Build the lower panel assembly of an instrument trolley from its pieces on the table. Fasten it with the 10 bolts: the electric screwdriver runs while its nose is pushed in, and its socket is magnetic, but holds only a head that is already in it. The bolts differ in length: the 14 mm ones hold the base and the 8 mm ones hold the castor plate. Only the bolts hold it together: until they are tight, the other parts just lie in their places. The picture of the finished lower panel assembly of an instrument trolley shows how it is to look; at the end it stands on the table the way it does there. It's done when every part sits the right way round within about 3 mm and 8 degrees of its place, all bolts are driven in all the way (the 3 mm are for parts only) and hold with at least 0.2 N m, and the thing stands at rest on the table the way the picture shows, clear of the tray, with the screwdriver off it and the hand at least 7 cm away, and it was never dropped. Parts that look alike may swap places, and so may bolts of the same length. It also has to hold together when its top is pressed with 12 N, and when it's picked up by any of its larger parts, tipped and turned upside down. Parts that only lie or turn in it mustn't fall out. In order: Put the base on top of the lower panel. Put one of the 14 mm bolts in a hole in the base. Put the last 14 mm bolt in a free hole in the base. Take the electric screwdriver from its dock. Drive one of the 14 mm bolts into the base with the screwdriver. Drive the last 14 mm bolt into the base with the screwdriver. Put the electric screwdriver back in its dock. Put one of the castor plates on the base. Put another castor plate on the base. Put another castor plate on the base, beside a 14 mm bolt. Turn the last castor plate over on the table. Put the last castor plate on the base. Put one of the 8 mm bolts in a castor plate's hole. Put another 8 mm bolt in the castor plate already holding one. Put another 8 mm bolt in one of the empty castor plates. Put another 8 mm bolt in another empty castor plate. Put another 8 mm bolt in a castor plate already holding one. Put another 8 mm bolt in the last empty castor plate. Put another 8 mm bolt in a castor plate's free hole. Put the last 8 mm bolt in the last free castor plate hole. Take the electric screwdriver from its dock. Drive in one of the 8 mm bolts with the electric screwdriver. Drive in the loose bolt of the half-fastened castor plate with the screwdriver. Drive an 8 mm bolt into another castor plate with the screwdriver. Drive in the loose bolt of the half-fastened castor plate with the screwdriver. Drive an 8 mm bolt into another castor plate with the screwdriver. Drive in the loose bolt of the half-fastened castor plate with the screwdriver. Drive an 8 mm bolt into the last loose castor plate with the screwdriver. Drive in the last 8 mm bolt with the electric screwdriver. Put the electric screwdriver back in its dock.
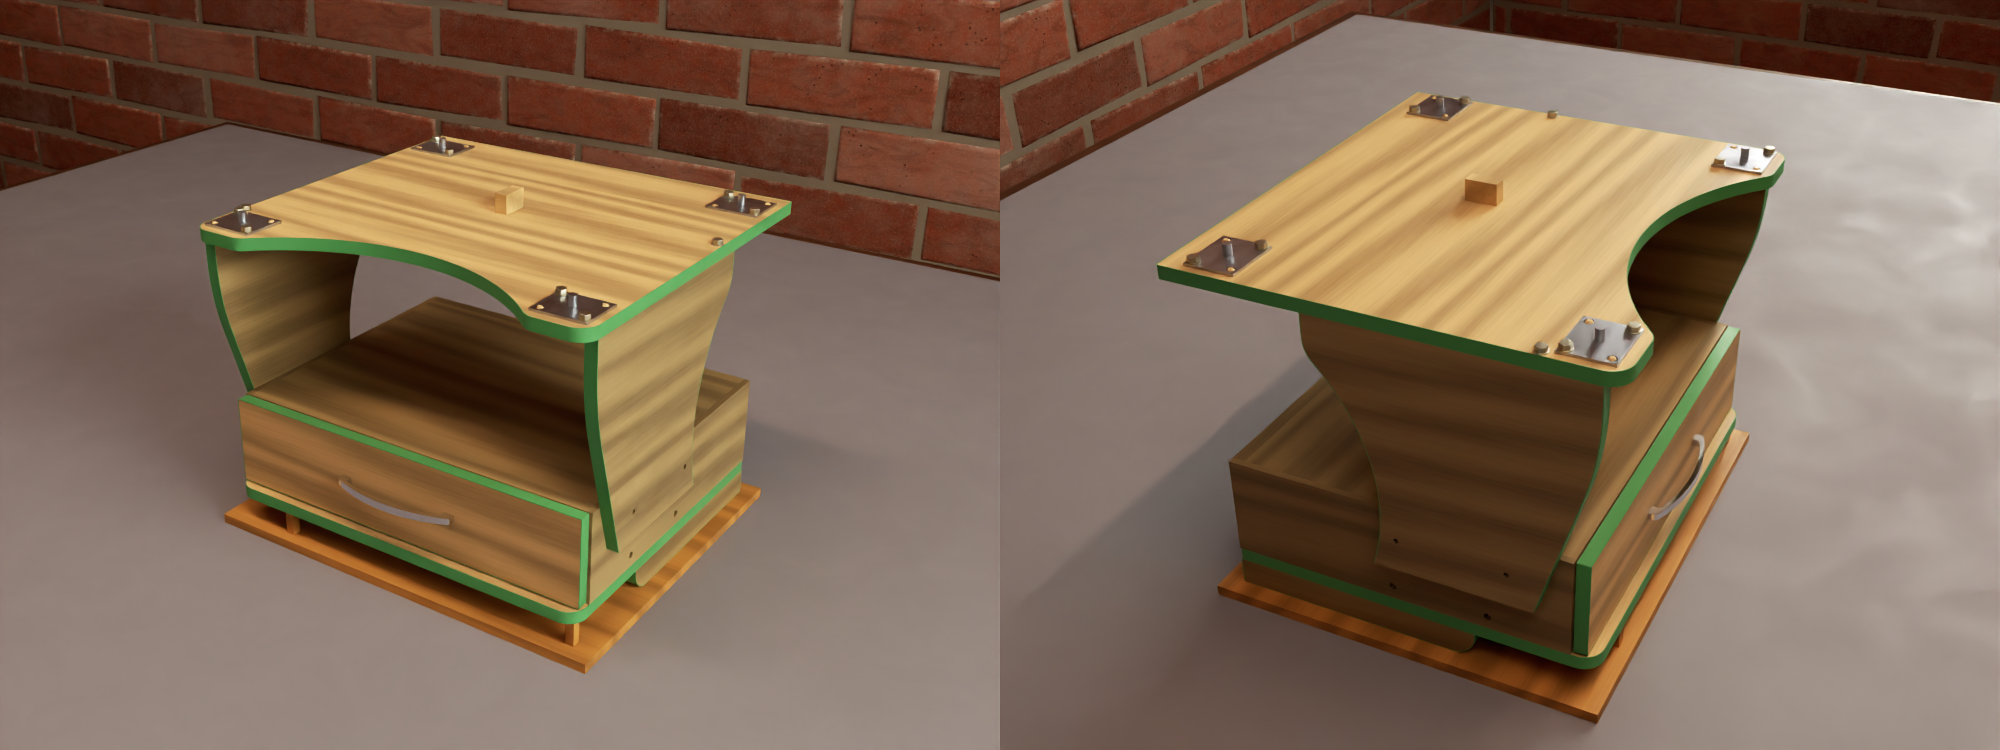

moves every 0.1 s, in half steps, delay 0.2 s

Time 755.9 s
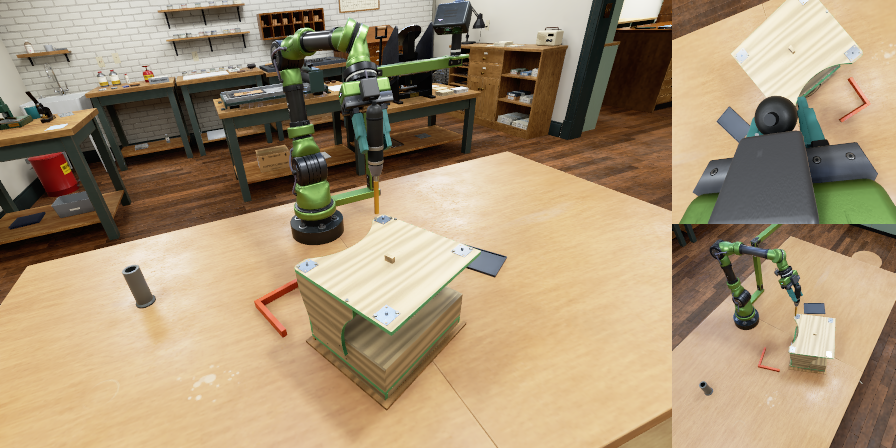C530 R516557420513584448403501478036e467517515

R496508498
R498506501
R501504502
R503502500
R503502500
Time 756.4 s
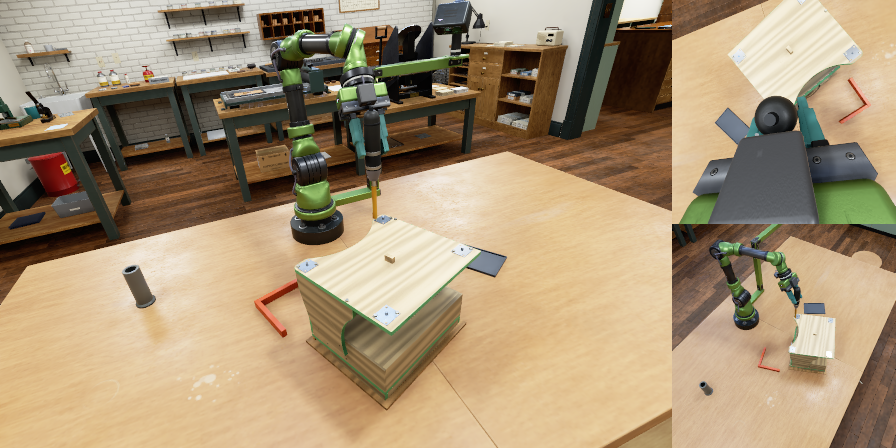C530 R515559419513584447403501478036e467518516

hold
R501504502
R500506503
hold
R500508500
